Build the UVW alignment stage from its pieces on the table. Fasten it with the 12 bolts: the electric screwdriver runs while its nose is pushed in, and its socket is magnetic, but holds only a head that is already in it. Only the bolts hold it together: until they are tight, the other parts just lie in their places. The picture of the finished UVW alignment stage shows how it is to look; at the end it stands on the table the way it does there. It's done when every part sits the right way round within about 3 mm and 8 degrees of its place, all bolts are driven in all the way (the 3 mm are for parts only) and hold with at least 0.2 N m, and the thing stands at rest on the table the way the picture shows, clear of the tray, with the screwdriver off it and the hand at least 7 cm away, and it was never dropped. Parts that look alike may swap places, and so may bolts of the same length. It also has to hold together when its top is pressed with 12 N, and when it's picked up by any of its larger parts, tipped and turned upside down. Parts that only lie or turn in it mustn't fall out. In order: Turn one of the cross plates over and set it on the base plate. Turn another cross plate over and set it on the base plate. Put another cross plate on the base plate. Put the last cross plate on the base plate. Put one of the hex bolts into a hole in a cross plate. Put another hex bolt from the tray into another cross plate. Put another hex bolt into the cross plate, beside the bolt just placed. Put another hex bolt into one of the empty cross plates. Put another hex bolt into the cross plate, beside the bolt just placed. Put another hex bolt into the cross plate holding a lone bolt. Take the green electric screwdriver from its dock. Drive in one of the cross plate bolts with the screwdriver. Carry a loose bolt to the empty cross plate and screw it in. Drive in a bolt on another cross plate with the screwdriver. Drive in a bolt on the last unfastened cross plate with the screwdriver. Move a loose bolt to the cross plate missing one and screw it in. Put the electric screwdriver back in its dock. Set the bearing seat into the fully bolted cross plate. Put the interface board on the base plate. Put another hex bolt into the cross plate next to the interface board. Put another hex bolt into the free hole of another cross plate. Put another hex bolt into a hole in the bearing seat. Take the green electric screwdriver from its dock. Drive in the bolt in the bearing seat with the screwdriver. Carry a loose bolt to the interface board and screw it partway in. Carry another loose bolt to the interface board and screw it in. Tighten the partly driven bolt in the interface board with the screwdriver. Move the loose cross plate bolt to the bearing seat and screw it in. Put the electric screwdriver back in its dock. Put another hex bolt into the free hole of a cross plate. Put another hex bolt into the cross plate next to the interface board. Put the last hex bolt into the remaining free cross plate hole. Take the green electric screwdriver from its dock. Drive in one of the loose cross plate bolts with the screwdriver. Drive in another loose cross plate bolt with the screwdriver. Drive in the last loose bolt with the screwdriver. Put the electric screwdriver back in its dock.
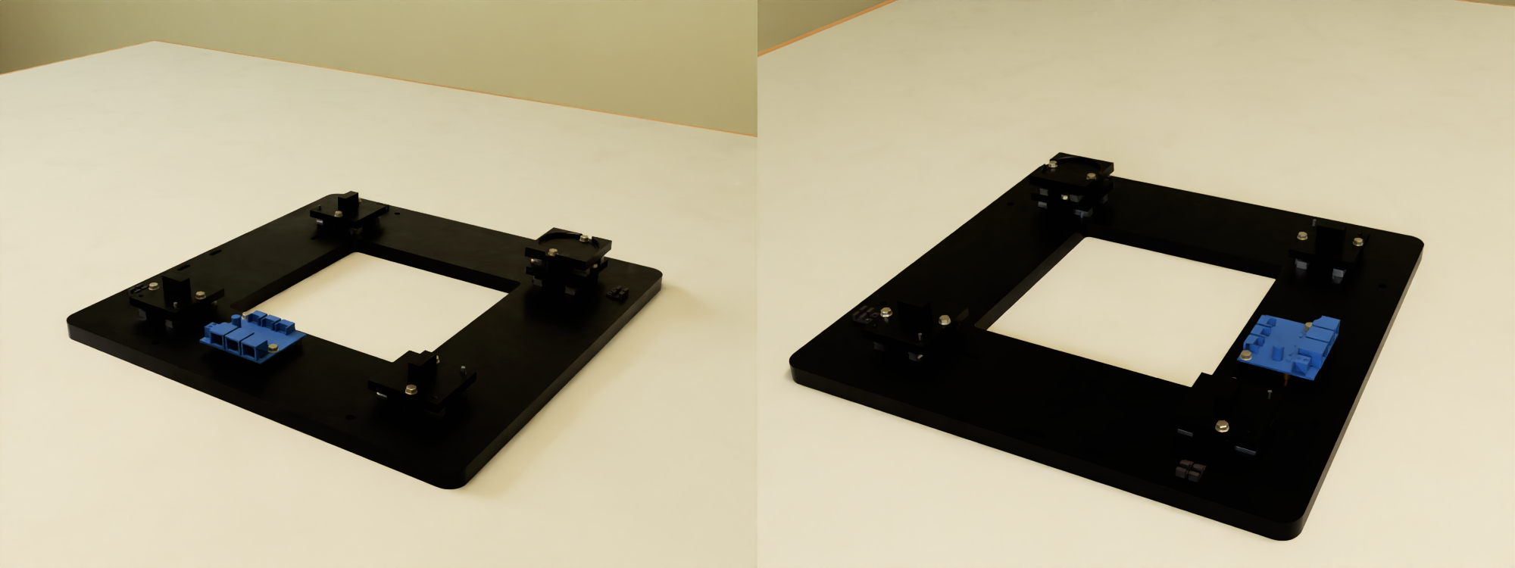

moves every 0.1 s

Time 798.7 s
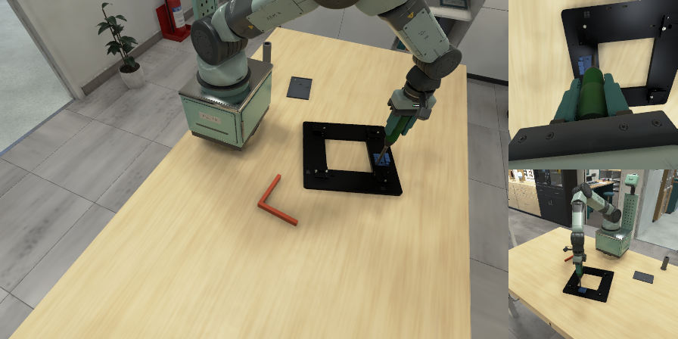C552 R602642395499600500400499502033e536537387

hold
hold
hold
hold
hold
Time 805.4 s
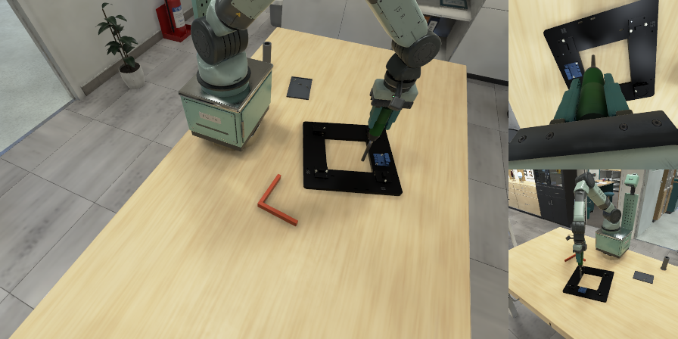C552 R584632392501600500402501520033e522523389

R454493493500513501500
R455495494500513501500
R454497493500513500500
R455498492500513500500
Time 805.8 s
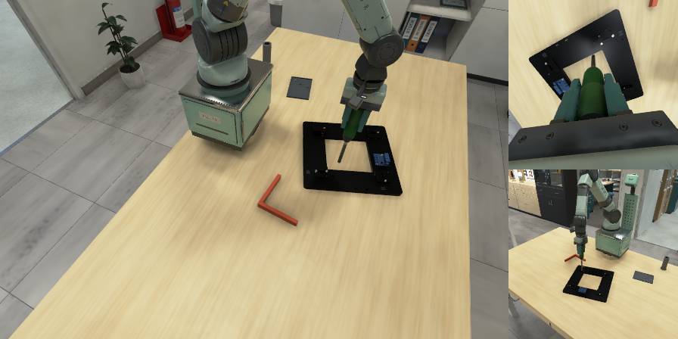C552 R564631389501600499408501538033e509513393

R458501493500512500500e476488505
R463505493500511501500
R472508495500508501500
R486509497
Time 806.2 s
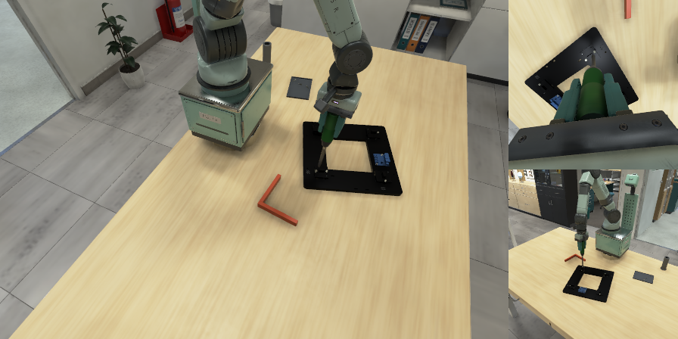C552 R550634387500600499414500551033e502510395

R496507499500501500500
hold
R500500500
hold
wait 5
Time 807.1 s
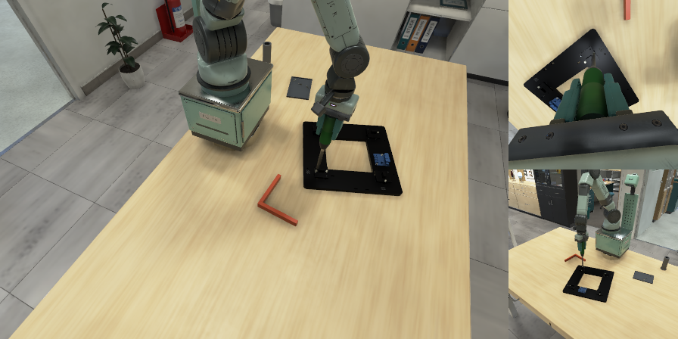C552 R550635387500600500414500551033e502510394

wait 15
R499500500500502501500
R498501499500509501500
R497503498500515500500
R498504499500513500500
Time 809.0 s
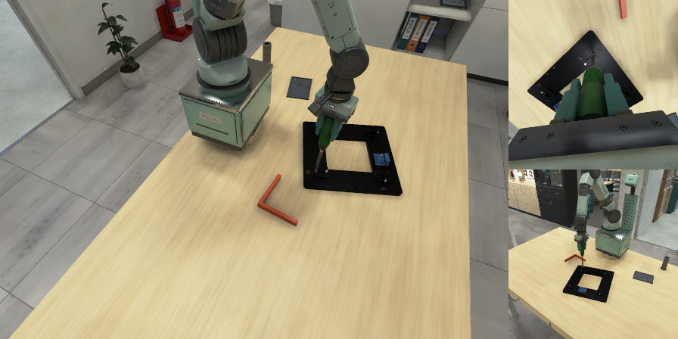C552 R549636387500600500421500561033e503510395

R499505500500509500500
R500504500
R500502500
R501501500500499500500
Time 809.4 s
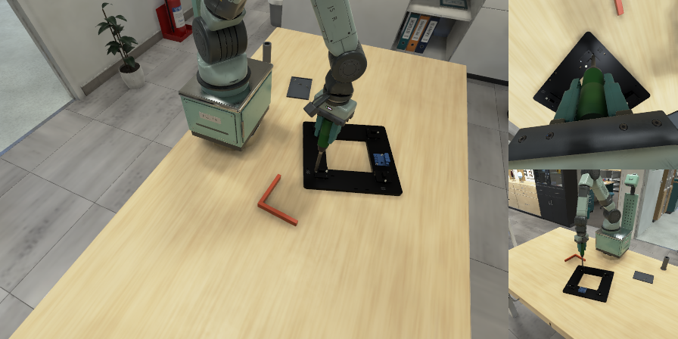C552 R549638387499600500426500567033e505511395

R500501500500498500500
R499501500500497499500
R499501499500496499500
R500501499500495500500
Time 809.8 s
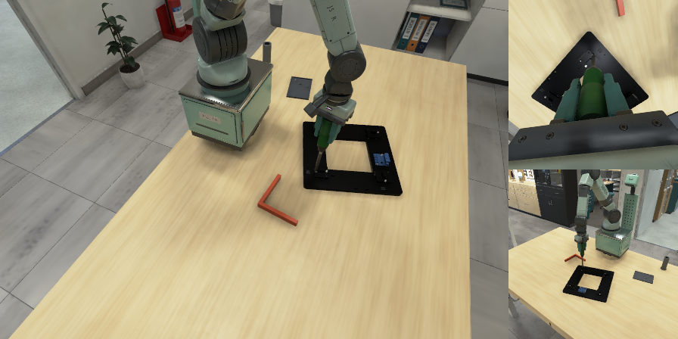C552 R549638387500600500423500564033e504511394

R500501498500495500500
R501501499500495500500
R501501500500494500500
R500501500500490500500
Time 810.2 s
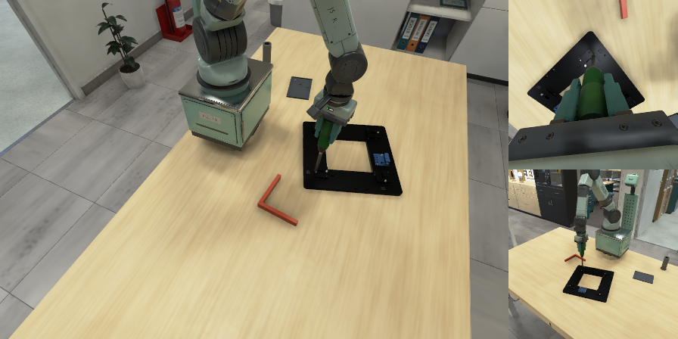C552 R549638386499600500419500558033e504511393

R499502500500485500500
R499502500500477500500
R500501500500474500500
R500501500500482500500
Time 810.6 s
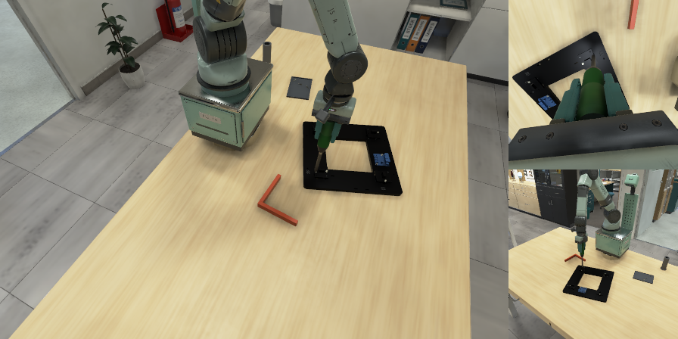C552 R549638386500600499405500532033e503512391

hold
hold
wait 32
R500500500
R500496501500501500500
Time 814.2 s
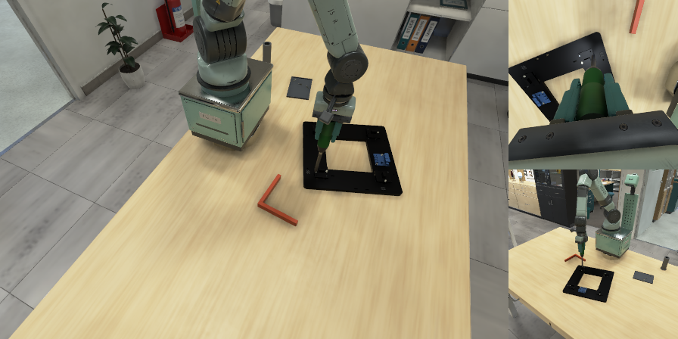C552 R549638386499600499404500527033e502512391

R500492501500504500500
R501490502500510500500
R502491502500515500500
R502496501500512500500
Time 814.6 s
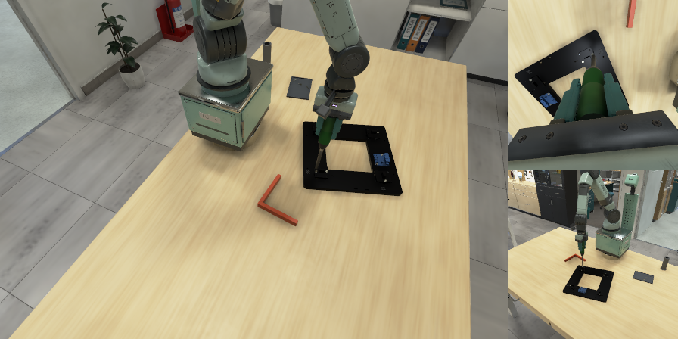C552 R549634387499600499408500540033e501510394

R501501500500506500500
R501502500500503500500
hold
R500499500
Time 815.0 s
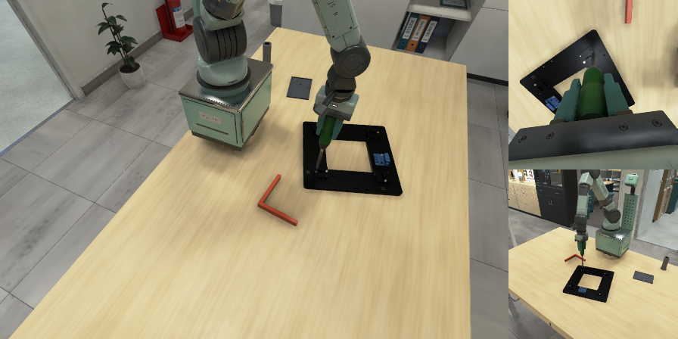C552 R549635387499600499411500546033e502510394

hold
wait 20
R500499500500496499500
R500500498500484500500
R499501497500474500500
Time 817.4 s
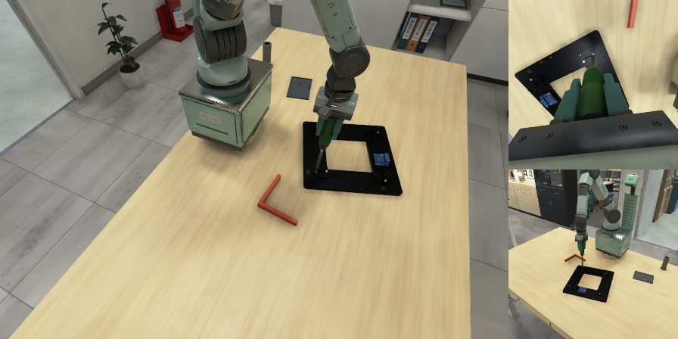C552 R549635386499600499405500532033e502511393

R500502498500469500500
R500503500500472500500
R501504500500488500500
R500504500500500500500
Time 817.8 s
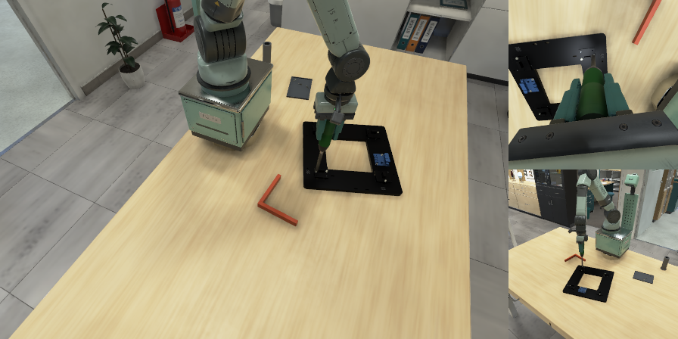C552 R549637386500600499400500503033e501512389

R500503500500503500500
R500502501
R501501500500499500500
R501501500500498499500
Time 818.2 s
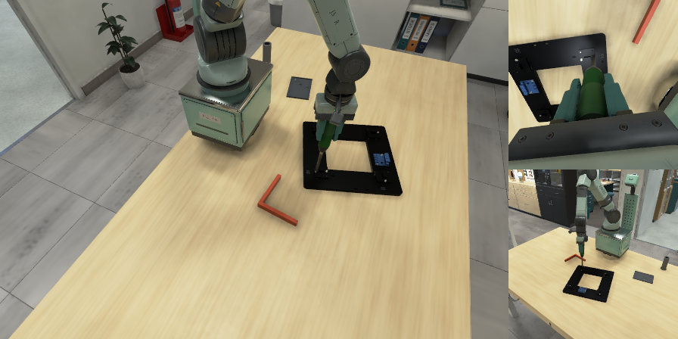C552 R550638386499600499400499504033e502513389

R500501500501497499500
R498501501500496500500
R498501501500495500500
R498501500500495500500
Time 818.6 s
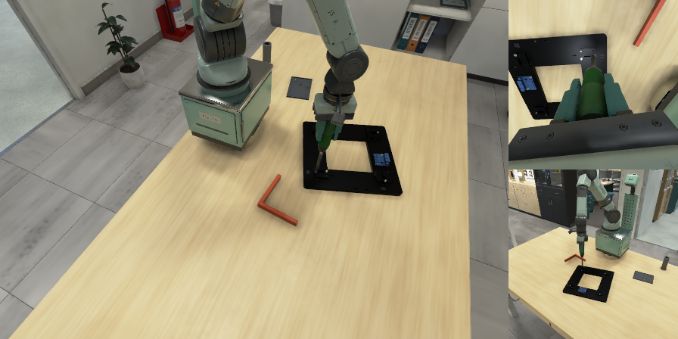C552 R549638386500600499400500497033e501513389

R500501498501495500500
R501502499501494501500
R501502500500491501500
R500502501500486500500
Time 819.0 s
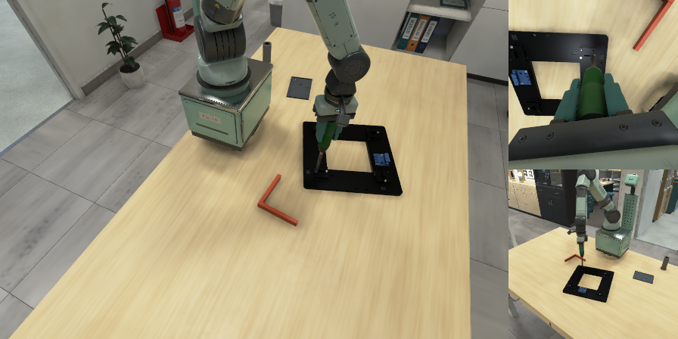C552 R550638386500600500401500486033e501514387

R500501500500477499500
R500501500500474499500
R500501500500483500500
hold
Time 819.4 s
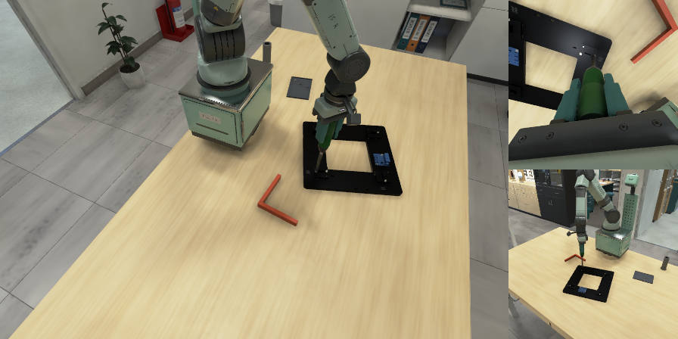C552 R550638386500600500409500460033e499515384

hold
hold
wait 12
R500499500500501500500
R500495500500503500500
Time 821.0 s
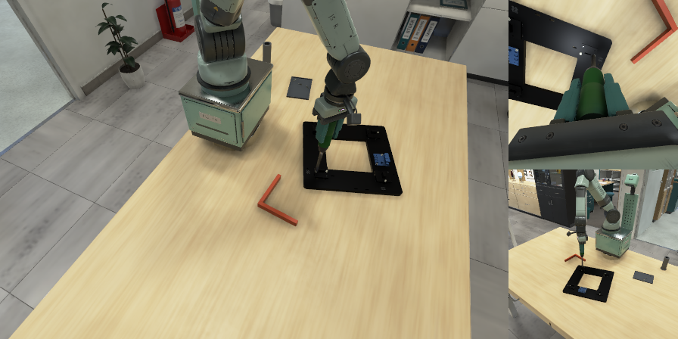C552 R550637386500600500408500460033e499515385

R500493500500509500500
R500493501500517500500
R500495501500523500500
R500496501500525500500
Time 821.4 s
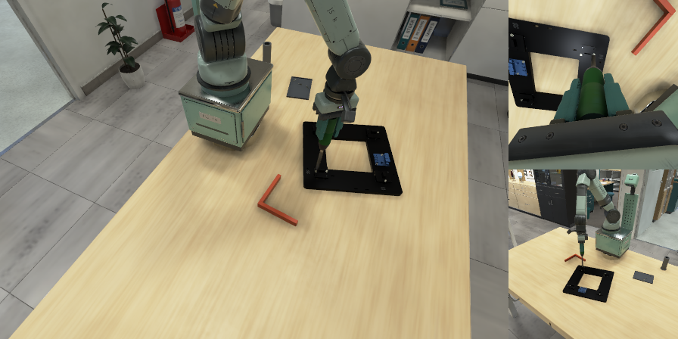C552 R549635386500600500402500481033e499513388

R500496500500526500500
R500496500500525500500
R500496501500524500500
R500497501500522500500
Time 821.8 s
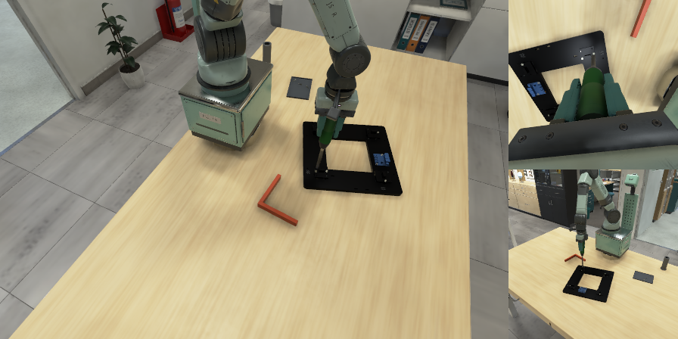C552 R549634387500600500402500518033e500511392

R500500501500516500500
R500503500500509500500
R500503500500504500500
hold
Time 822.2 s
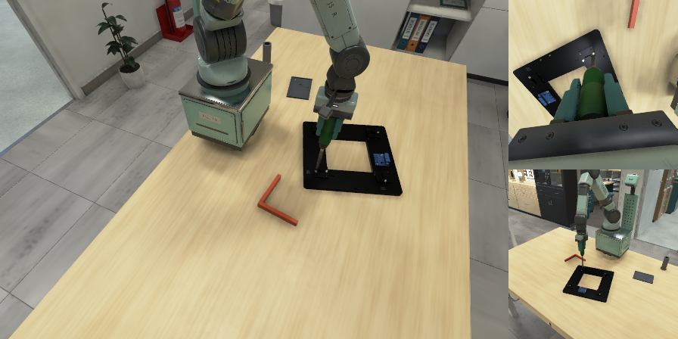C552 R549635387500600500406500534033e501511393

hold
hold
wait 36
R500500500500503500500
R498502498500515500500
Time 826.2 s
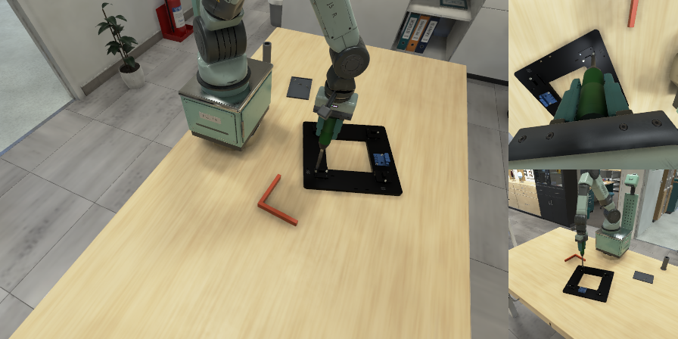C552 R549635387500600500408500538033e502511393

R497503497500525500500
R498503498500529500500
R500503499500527500500
R500502500500518500500
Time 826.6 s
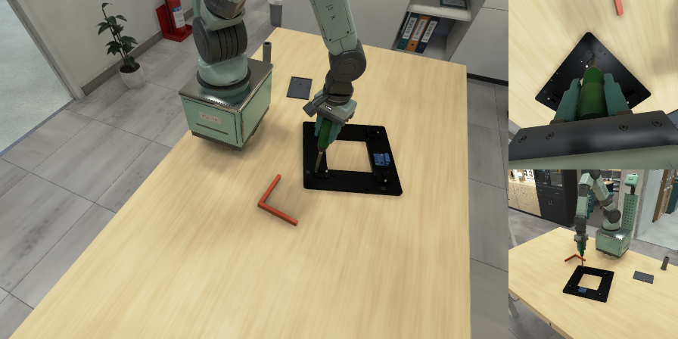C552 R549637386500600500429500571033e504510395

R500502500500510500500
R500501500500504500500
R500501500
R500501500500499500500
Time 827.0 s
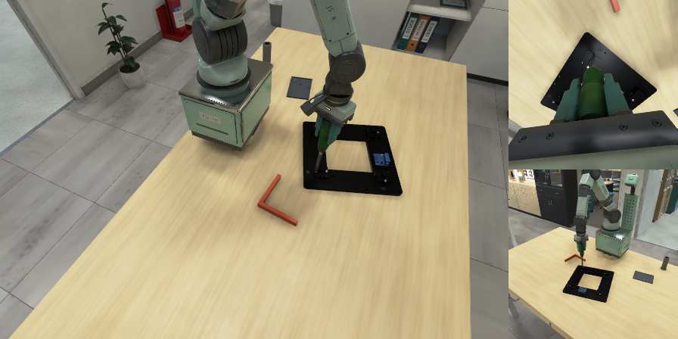C552 R549638386500600500434500575033e505510396

R500501500500498500500
R500501500500496500500
R501501501500495500500
R501501501500495500500
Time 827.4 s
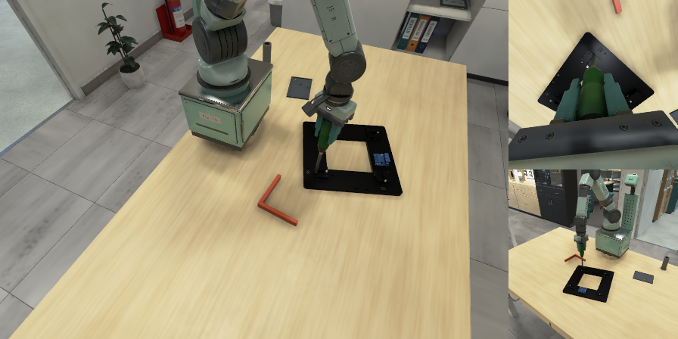C552 R549638386500600500430500571033e505511395

R500501502500495500500
R499501501500495500500
R498501500500494500500
R499502499501491500500
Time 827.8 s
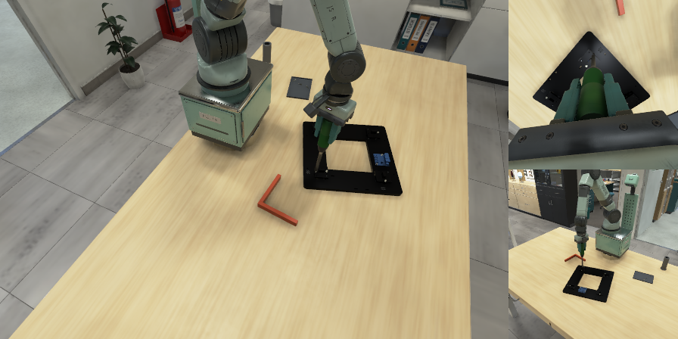C552 R549638386500600500424500565033e505511395

R500502499500485501500e498504490
R501501500500476501500
R500501500500474500500
R500501500500484500500
